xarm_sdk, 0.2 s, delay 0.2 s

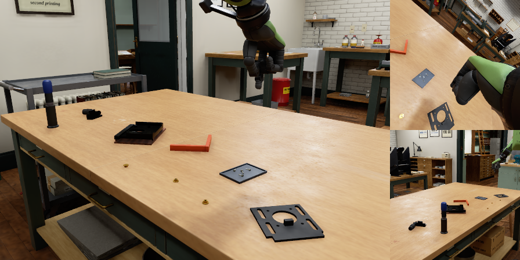R 432 -448 278, 0 0 -100, 100 3 0, 0, tips 21 44 80, 18 47 124, 6 44 74, -10 40 66. Base. Camera -180 -837 389, 69 66 -29, 69 -73 -1
arm.set_servo_cartesian([432.3, -448.4, 278.4, -179.7, 0.1, 91.5])
arm.set_gripper_position(0)
arm.move_thumb(20.9, 43.9, 80.4)
arm.move_index(17.7, 47.4, 124.4)
arm.move_middle(5.9, 44.0, 74.1)
arm.move_ring(-9.9, 40.5, 66.3)
base.move(0.0, 0.0, 0.0)

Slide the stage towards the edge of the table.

arm.set_servo_cartesian([452.0, -420.0, 292.9, -177.9, 0.6, 95.0])
arm.move_thumb(21.0, 44.6, 79.9)
arm.move_index(17.3, 47.9, 124.2)
arm.move_middle(5.9, 44.0, 74.0)
arm.move_ring(-10.4, 39.7, 66.8)
base.move(-10.7, -0.8, 9.1)
